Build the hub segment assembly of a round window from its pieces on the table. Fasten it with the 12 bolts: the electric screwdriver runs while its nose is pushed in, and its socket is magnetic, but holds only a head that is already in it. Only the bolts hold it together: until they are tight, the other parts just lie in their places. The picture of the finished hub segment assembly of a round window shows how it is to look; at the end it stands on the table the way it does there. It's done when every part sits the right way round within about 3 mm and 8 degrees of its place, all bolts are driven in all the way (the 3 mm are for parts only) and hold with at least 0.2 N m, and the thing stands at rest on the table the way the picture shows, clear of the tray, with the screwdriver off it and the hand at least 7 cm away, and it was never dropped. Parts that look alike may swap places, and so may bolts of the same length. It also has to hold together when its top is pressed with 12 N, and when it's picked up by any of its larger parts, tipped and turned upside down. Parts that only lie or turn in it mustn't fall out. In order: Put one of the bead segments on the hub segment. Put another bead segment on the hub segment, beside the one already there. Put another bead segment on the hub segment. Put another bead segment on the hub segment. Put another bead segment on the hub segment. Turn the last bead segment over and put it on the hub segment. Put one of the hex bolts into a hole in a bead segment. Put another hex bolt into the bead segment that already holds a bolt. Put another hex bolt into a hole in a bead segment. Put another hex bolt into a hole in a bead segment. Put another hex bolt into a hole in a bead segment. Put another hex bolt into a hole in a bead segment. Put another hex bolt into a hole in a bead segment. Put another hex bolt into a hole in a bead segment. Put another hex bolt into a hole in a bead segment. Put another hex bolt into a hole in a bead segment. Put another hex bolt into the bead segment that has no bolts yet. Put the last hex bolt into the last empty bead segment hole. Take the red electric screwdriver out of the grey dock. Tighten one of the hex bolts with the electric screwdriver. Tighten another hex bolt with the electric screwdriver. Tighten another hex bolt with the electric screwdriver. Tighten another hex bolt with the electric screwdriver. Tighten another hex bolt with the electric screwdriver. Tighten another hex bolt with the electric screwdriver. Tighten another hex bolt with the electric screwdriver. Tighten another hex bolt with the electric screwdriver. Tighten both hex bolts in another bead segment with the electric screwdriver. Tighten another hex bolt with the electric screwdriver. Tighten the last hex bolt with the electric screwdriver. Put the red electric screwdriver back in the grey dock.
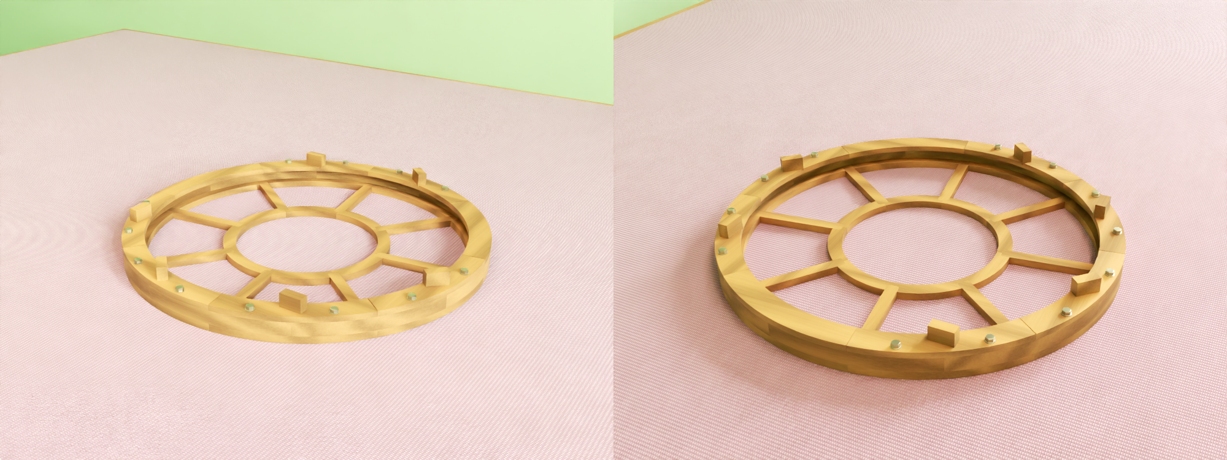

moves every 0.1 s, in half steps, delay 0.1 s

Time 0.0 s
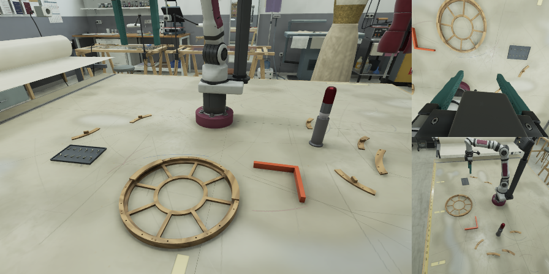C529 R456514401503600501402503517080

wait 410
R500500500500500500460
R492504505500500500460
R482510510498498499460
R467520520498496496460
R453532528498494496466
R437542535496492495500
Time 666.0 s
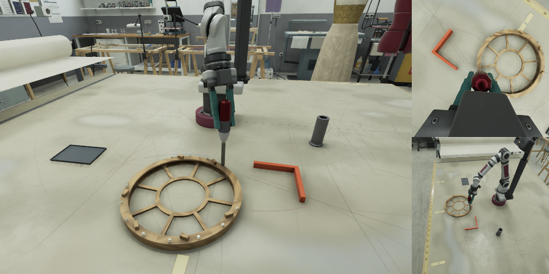C529 R511563379513595470406502465032

hold
hold
hold
hold
hold
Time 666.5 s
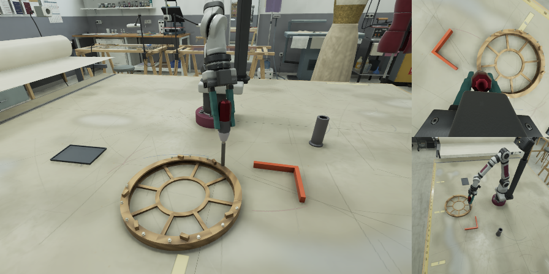C529 R511563379513595470406502465032

hold
hold
R500508500
R500510500
hold
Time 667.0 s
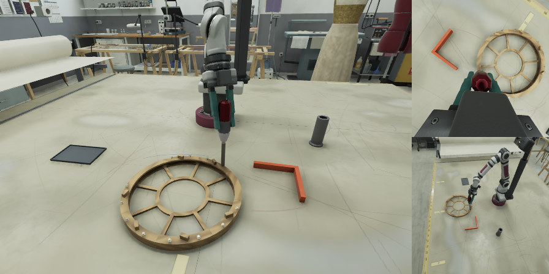C529 R511563379513595470406502465032

hold
hold
hold
hold
R503510499
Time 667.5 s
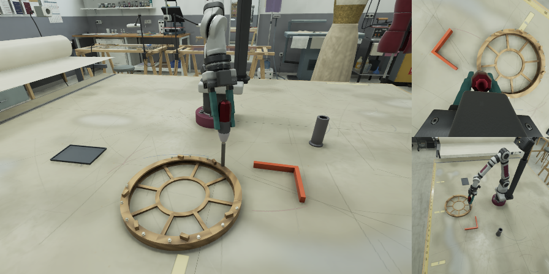C529 R511563379513595470406502465032

hold
R502510501
hold
hold
R502510501
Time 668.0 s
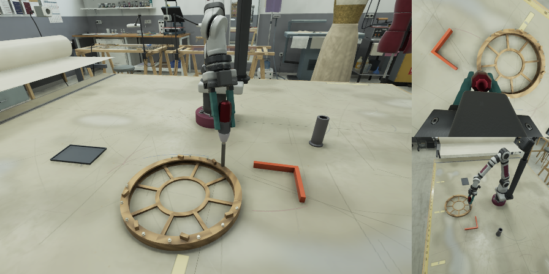C529 R511564379513595470406501465032

hold
hold
hold
hold
hold
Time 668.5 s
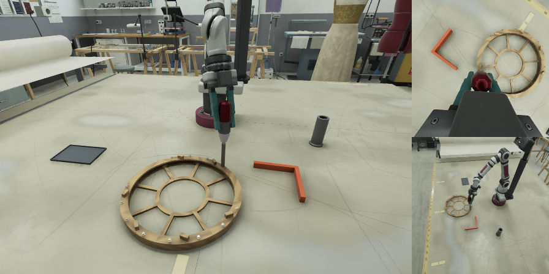C529 R511564379513595470406501465032

hold
hold
hold
hold
hold
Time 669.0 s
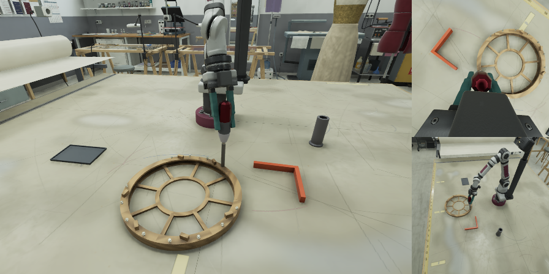C529 R511564379513595470406501465032

hold
hold
hold
hold
R500500500
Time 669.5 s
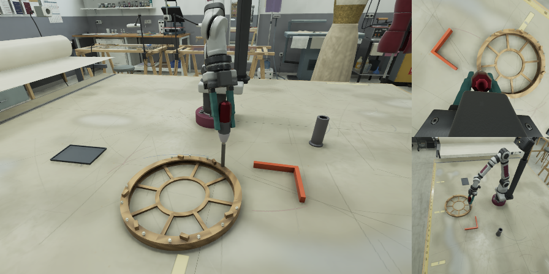C529 R511564379513595470406501465032

R498492499
R490492497502502492500
R482498491505502484500
R476500490507500481500
R471502490506500482500
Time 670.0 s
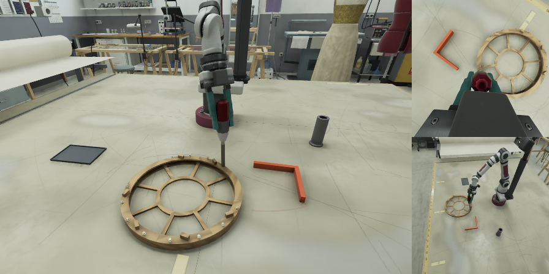C529 R509563378521594473407511465032

R471502490504502481500
R471502490504502481500
R473504491505502480500
R473506491505502480500
R473508491507502481500
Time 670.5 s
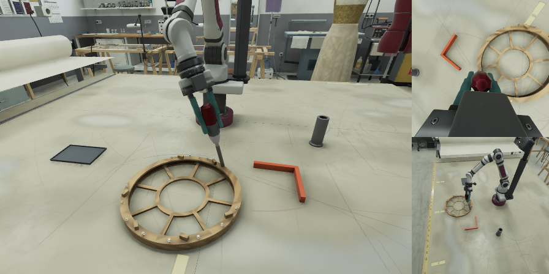C529 R502564375537590478410529466032

R476508490507500481500
R482500494503500488500
R489490498
R496482502499502502500
R500478507499500506500
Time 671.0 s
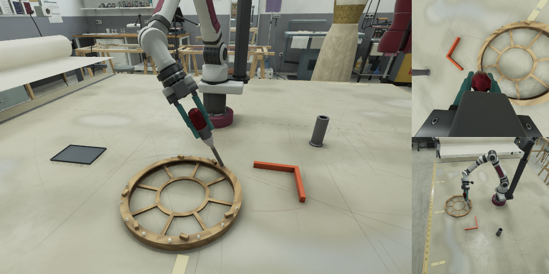C529 R497564374549585482415542468032

R503470523494500518500
R505462538490500532500
R507466551486500543500
R508476556486498547500
R507486546489498538500
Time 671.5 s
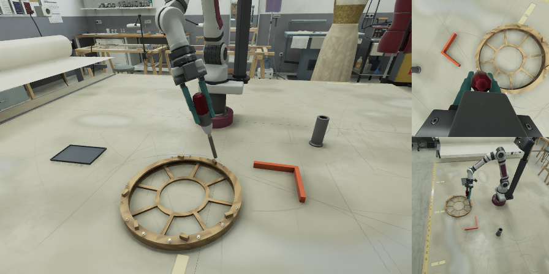C529 R498557381530592475408521467032

R506494529494500522500
R502500513497500510500
hold
hold
R500498500
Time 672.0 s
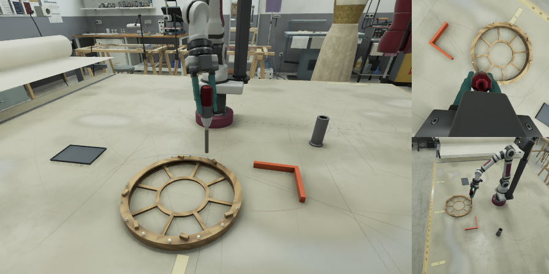C529 R500556388512594469406501466032

hold
hold
R500498500501500498500
hold
hold
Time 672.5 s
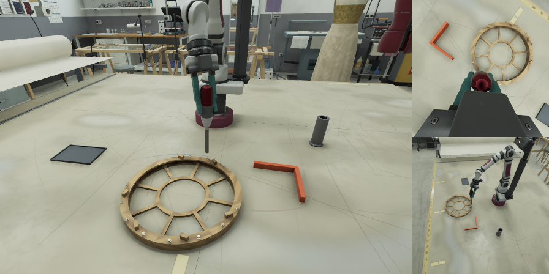C529 R500556388513594470406502466032

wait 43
R501508498
R503518499
R503522499
R501518498
R500512500
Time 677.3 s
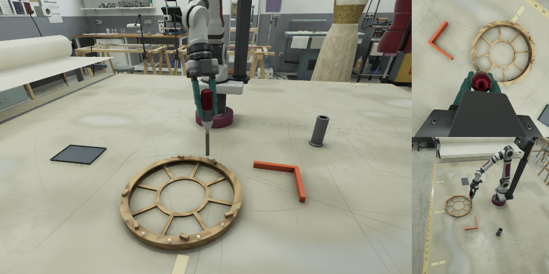C529 R500560387513594470406502466032

R500508500
R502506501
R501504503
R501508503
R500514500500498500500
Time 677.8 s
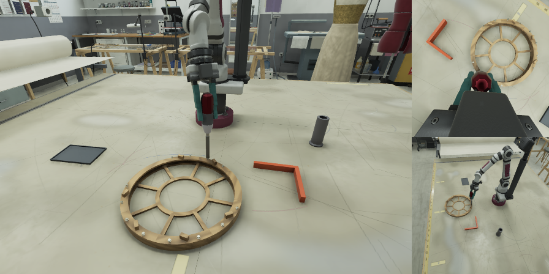C529 R500561387513594470406502466032

R503514499
R502510501
hold
hold
R500512500
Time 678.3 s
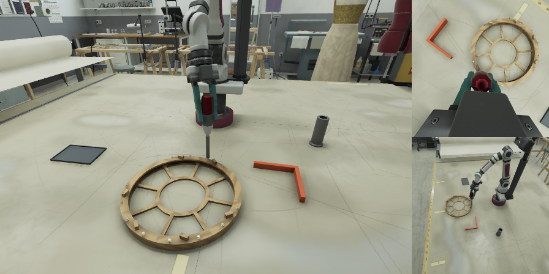C529 R500562388513594470406502465032

hold
R503514499
R500514500499502502500
hold
hold
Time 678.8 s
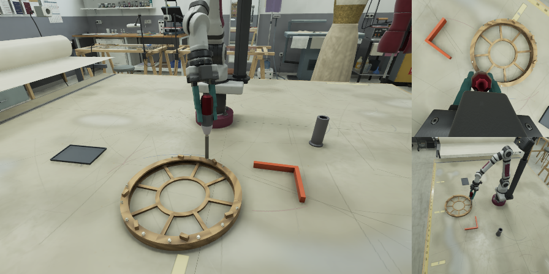C529 R500562388512595470406501465032

hold
R499514497
hold
hold
R504514498
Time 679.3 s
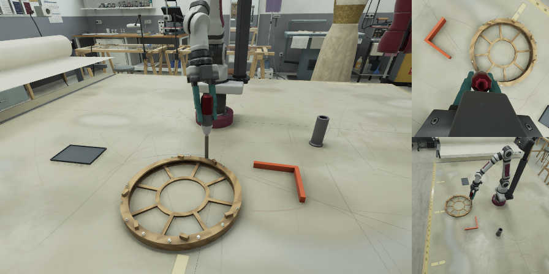C529 R500562388511595470406500465032

hold
R500516500
hold
hold
R500514496
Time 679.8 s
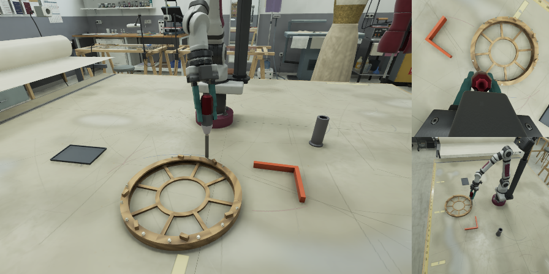C529 R500562388514595471406503465032

hold
hold
R504514498
hold
R502516501
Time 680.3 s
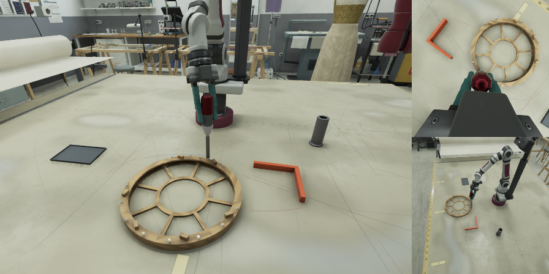C529 R500562387513594469406502465032

hold
hold
R499518497
hold
R503518502
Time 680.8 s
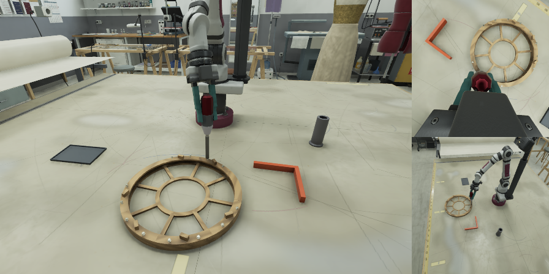C529 R500562388512594470406501465032

hold
hold
hold
hold
hold
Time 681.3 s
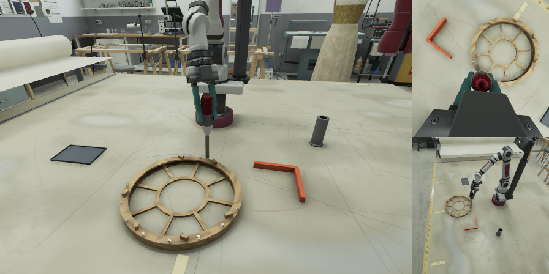C529 R500562388514594470406503465032

hold
hold
hold
R502518501
R500514500
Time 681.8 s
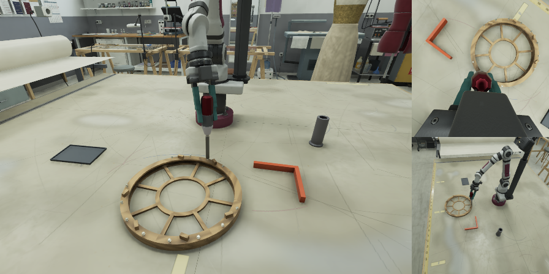C529 R500563388513594469406502465032

hold
hold
hold
hold
hold
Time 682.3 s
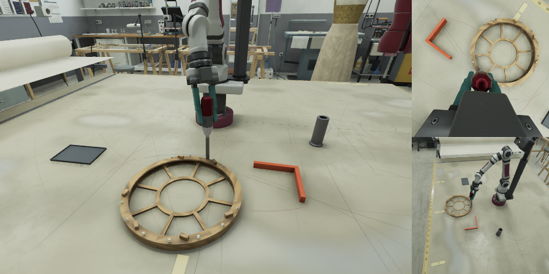C529 R500563388513594469406502465032

R499512502
hold
hold
hold
hold
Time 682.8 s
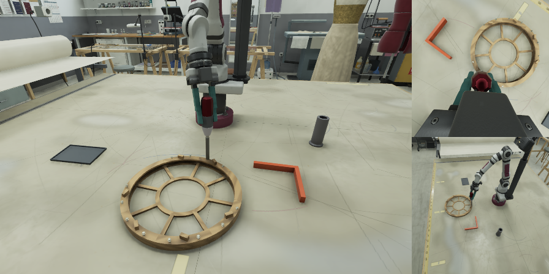C529 R500563388514594469406502465032

hold
hold
hold
hold
hold
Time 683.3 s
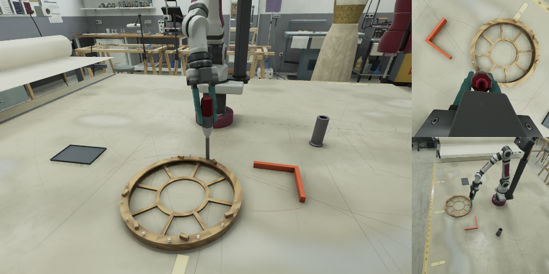C529 R500564388514594469406502465032

R500510500
hold
hold
R499510502
hold
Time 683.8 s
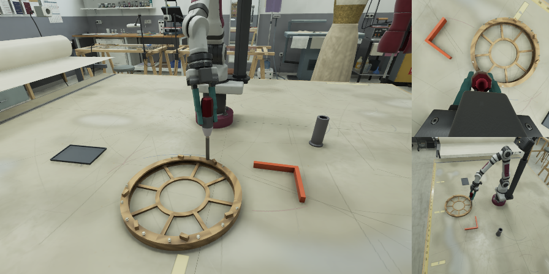C529 R500564387513594470406502465032

hold
hold
hold
hold
hold
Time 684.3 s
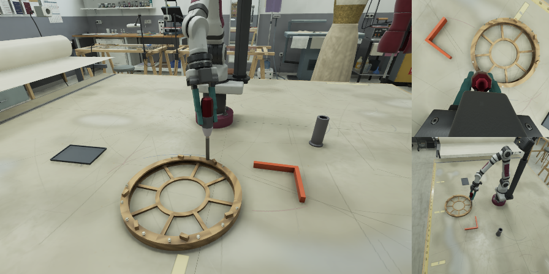C529 R500564388514594470407502464032

hold
hold
hold
hold
hold
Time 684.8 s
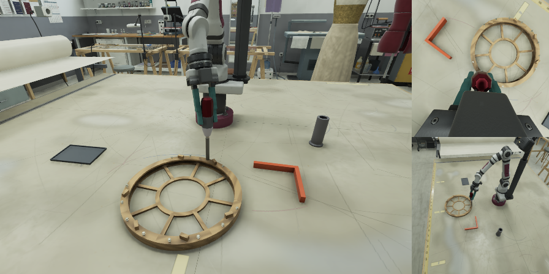C529 R500564388514594469406502465032

hold
hold
hold
hold
hold
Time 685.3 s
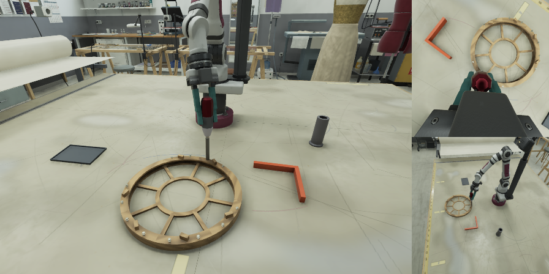C529 R500564388514594469406502465032

hold
hold
hold
hold
hold
hold
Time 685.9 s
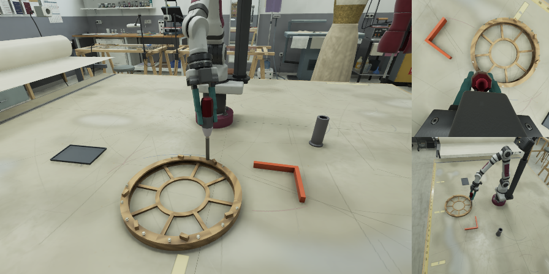C529 R500564388514594469406502465032

hold
hold
hold
hold
hold
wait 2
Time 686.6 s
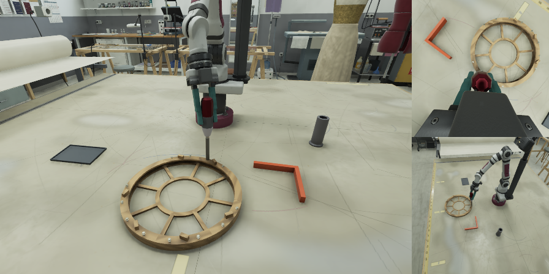C529 R500564388514594469406502465032

hold
hold
hold
hold
hold
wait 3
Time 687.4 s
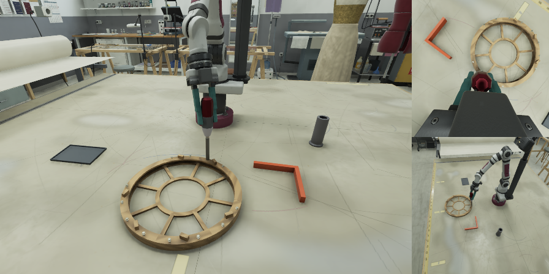C529 R500564388514594469406502465032

hold
R502500501
R502490501
R494492499504500493500
R484496495506500485500
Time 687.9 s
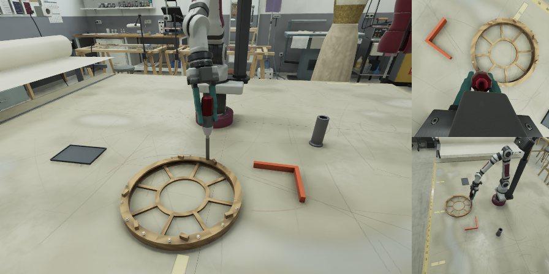C529 R500563388513594470406502465032

R476498490508500479500
R471498490505502480500
R471500490505502480500
R471502490504502481500
R471504490505500480500
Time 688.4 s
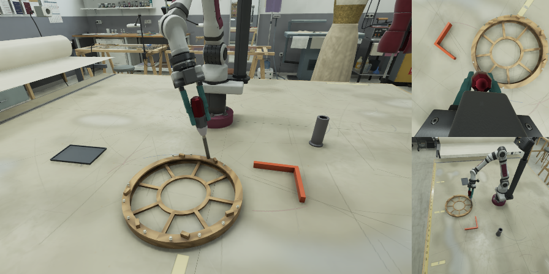C529 R494563386532592477409523466032

R472506488505502480500
R474508489505502480500
R476508490505502480500
R481498493504500486500
R489488496
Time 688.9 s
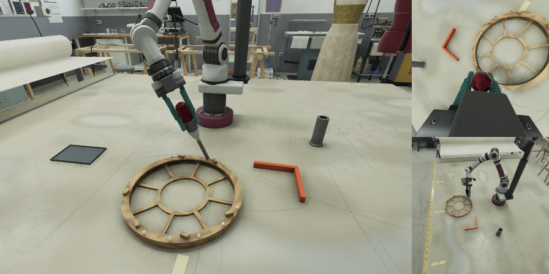C529 R487565383548586482414541468032

R496484500499500502500
R498482503499500506500
R498472515494500518500
R497464524489500533500
R497466533486500543500
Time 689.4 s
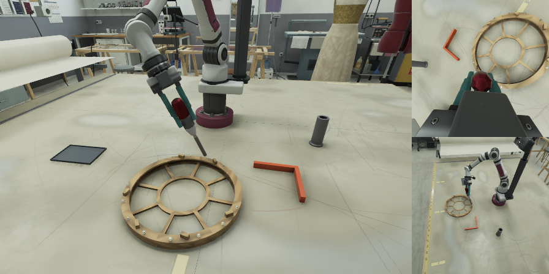C529 R486560385542588480412534467032

R497474536484500546500
R499486530487500537500
R503496518493498524500
R502500508
R501500503499500502500
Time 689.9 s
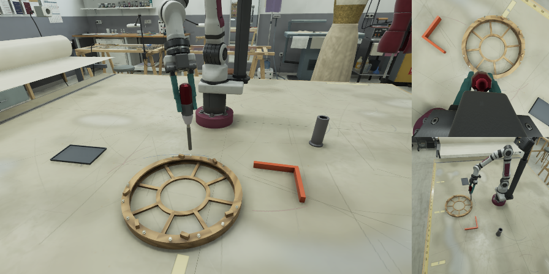C529 R486556391514594470406503465032

hold
hold
hold
hold
hold
